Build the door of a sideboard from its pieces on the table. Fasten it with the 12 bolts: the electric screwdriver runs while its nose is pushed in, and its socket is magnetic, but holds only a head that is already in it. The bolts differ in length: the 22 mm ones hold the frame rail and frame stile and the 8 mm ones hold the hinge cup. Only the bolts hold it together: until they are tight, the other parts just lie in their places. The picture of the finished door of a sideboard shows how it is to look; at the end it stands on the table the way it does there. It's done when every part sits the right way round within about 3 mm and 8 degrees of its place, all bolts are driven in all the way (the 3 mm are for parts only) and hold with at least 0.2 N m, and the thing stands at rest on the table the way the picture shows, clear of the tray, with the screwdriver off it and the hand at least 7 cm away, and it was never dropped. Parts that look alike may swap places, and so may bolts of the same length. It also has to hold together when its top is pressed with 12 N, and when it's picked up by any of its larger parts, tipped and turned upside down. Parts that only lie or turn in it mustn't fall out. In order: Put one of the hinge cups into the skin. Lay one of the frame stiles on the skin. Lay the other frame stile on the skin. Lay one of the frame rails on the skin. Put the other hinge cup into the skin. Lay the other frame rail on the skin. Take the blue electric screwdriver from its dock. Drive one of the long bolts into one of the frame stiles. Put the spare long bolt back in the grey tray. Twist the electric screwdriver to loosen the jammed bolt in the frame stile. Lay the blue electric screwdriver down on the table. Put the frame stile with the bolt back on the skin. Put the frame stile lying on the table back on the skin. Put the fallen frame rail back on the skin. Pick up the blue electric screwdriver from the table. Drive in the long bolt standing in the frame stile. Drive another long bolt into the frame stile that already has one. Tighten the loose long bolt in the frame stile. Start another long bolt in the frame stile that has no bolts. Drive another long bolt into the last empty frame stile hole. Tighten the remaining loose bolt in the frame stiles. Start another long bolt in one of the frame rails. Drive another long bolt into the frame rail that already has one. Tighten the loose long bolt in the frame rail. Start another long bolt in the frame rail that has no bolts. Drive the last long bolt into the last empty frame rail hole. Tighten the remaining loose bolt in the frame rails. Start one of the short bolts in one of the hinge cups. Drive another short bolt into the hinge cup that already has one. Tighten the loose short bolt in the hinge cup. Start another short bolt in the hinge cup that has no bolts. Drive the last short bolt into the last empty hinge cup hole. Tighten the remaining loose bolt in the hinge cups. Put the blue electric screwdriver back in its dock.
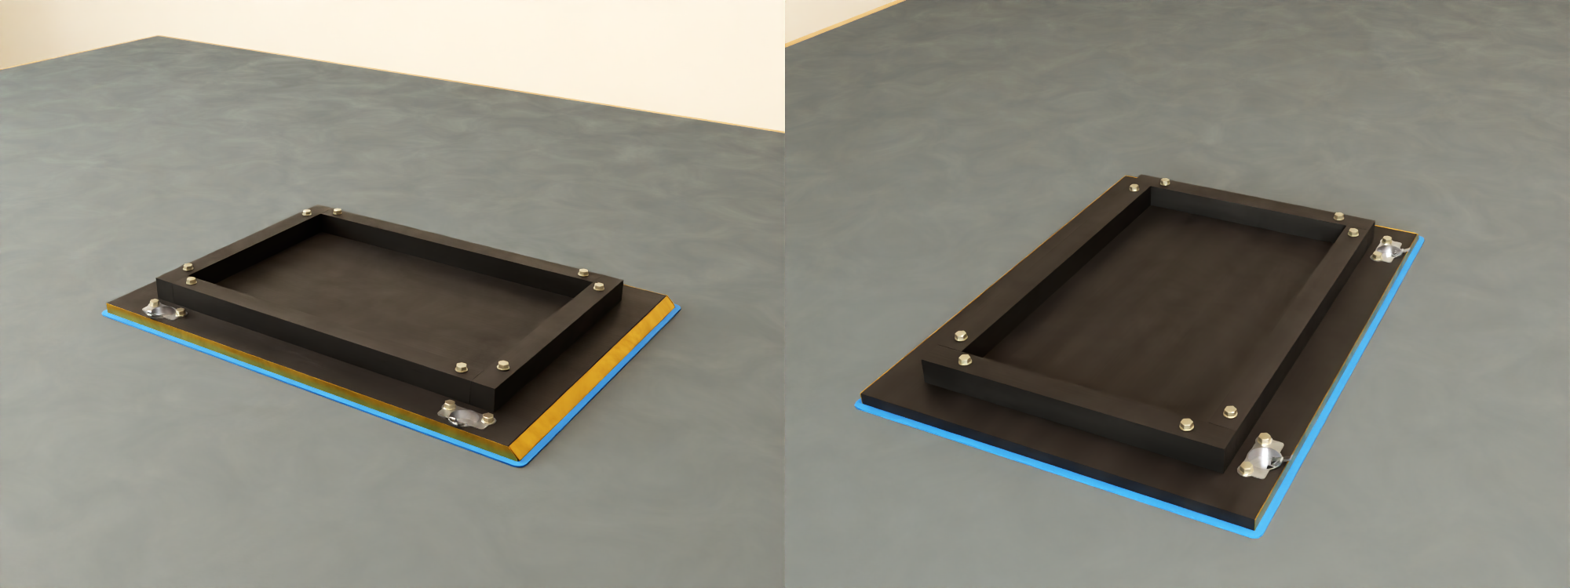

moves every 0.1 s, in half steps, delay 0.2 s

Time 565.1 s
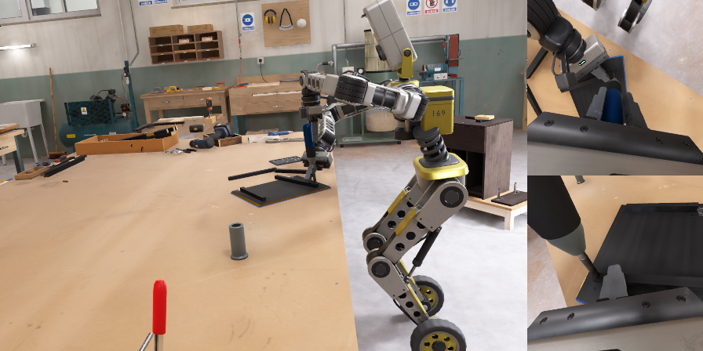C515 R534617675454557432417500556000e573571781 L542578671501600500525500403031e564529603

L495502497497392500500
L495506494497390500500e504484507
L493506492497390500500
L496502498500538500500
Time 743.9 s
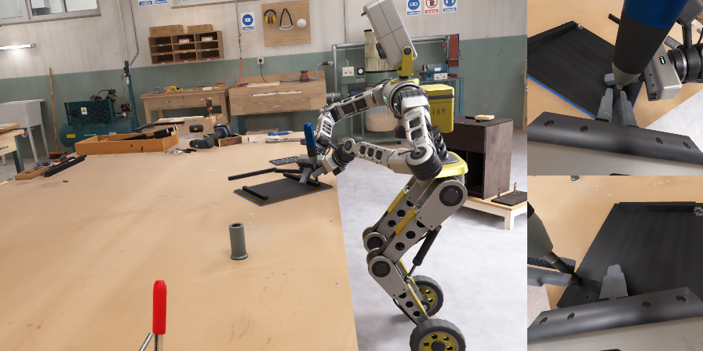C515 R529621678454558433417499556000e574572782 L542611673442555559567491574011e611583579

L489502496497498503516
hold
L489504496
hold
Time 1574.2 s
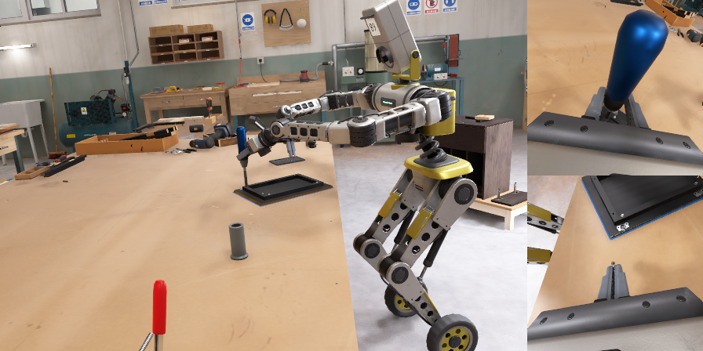C515 R525609739509578438403491476002e582561813 L474590678431552550558500581035e574563613

R478488389460504490500 L500508500
R478488386460504490500 L500510500
R477488388458504489500 L500512500499500498500
R478486392458504489500
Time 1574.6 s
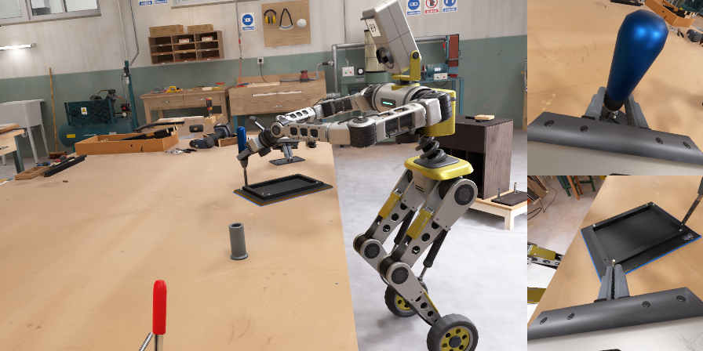C515 R521606715511555417402492481002e573568805 L474590678431552550558500581035e574564613

R478486395460504490500 L499512498
R479484396460504490500 L499512498
R480484401461502489500
R480486409464502489500 L500512500
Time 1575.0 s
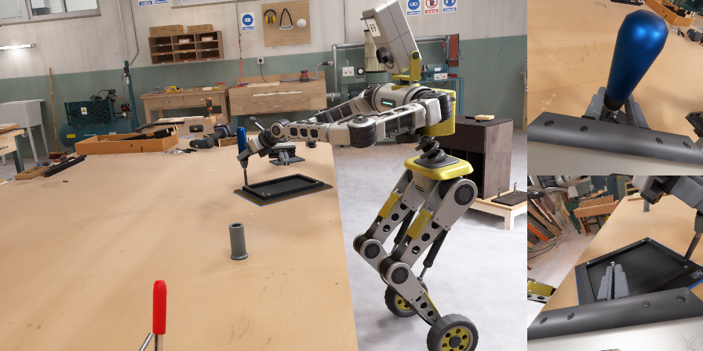C515 R517604695513531406401495485002e565580792 L474590678431552550558500581035e574564613

R484490427471502491500
R491492453482502494500
R495496476490500498500
hold
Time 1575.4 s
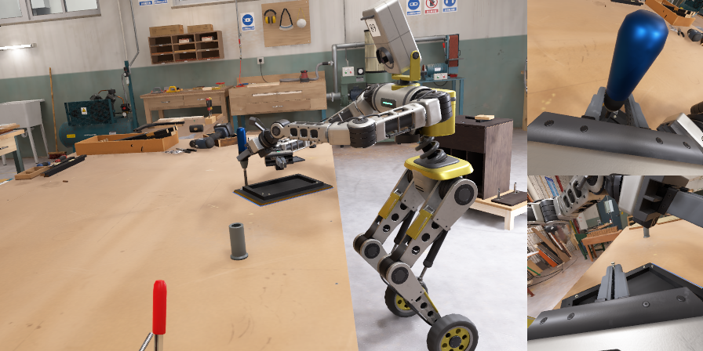C515 R513600675513503401401500487002e561591776 L474590678431552550558500581035e574564613

hold
hold
hold
L499512498
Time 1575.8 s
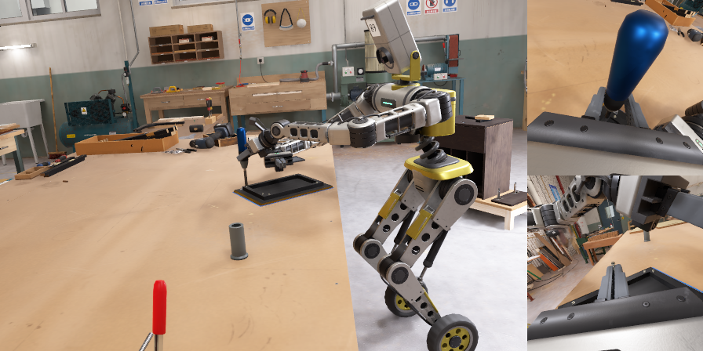C515 R512600673513500401401500487002e561593772 L474591678431552550558500581035e574564613

hold
hold
hold
L502512499
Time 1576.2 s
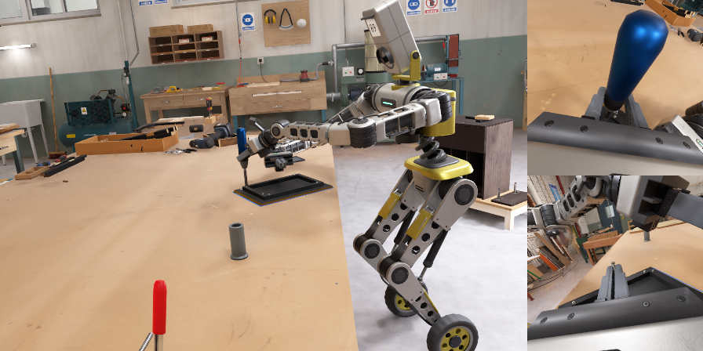C515 R512600673513500401401500487002e561593772 L474591678431552550558500581035e574564613

hold
hold
hold
L500512500
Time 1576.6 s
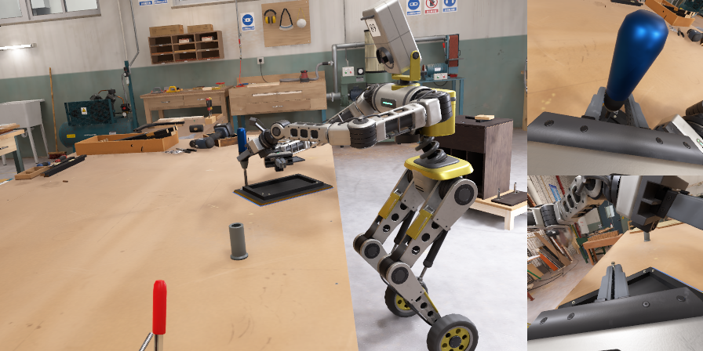C515 R512600673513500401401500487002e561593772 L475591678431552550558500581035e574564613

hold
hold
L500512500
hold
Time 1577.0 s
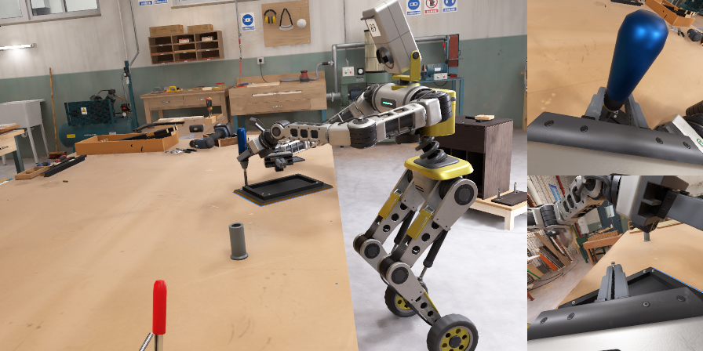C515 R512600673513500401401500487002e561593772 L475591678431552550558500581035e574564613

L500512500
L500514500
hold
hold
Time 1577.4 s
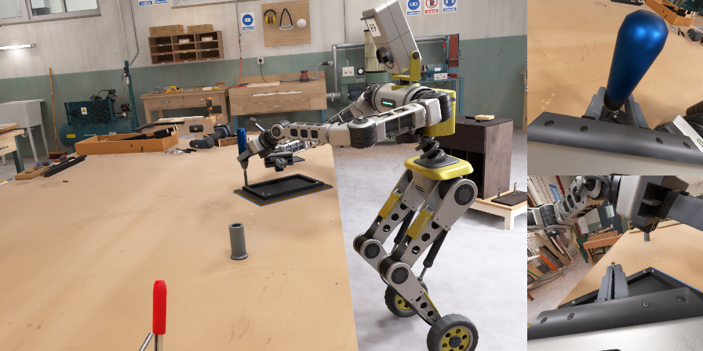C515 R512600673513500401401500487002e561593772 L475591678431552550558500581035e574564613

hold
hold
hold
hold
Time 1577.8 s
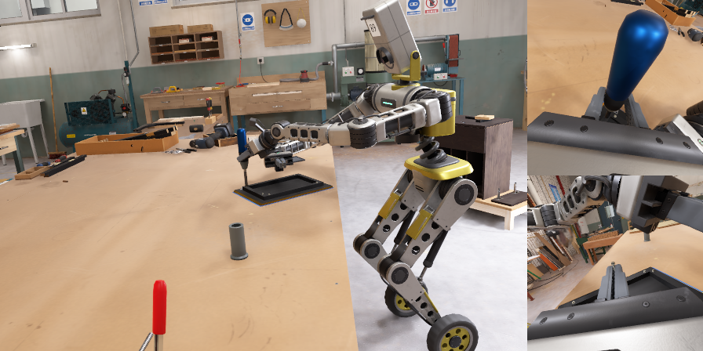C515 R512600673513500401401500487002e561593772 L475591678431552550558500581035e574564613

hold
L500512497
hold
L499512498499500496500
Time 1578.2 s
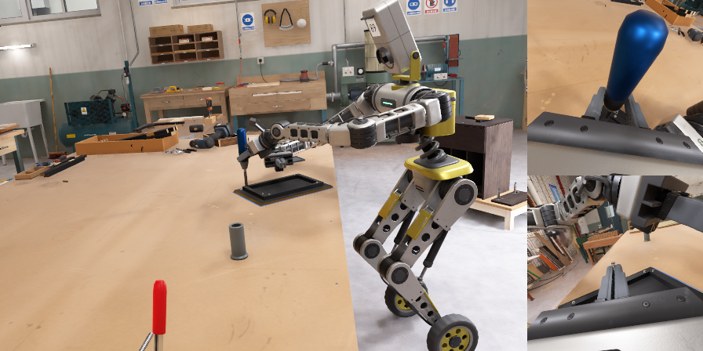C515 R512600673513500401401500487002e561593772 L475591678431552550558500581035e574565613

L500512500
hold
L502512499
hold
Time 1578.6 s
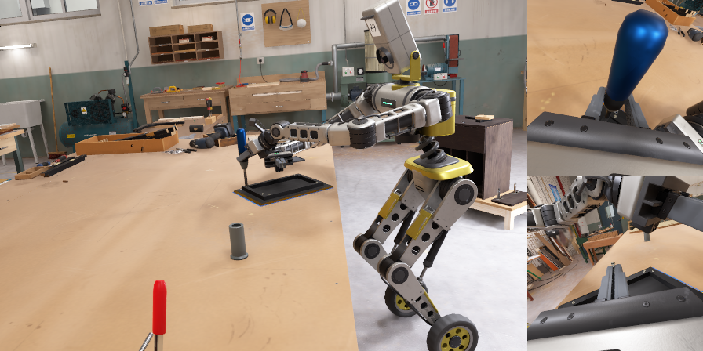C515 R512600673513500401401500487002e561593772 L474591678431552550558500581035e574565614

hold
hold
hold
hold
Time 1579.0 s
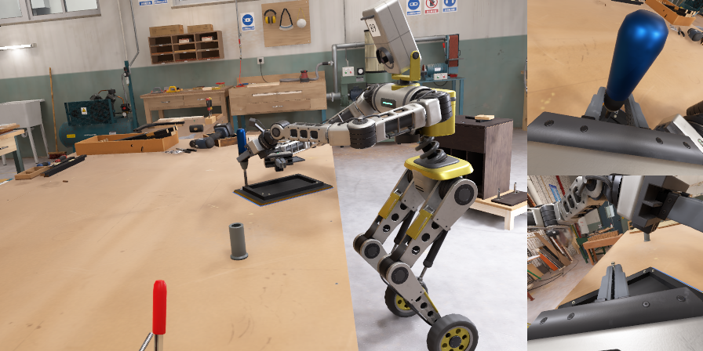C515 R512600673513500401401500487002e561593772 L474592678431552550558500581035e574565613

L502514499
hold
hold
hold
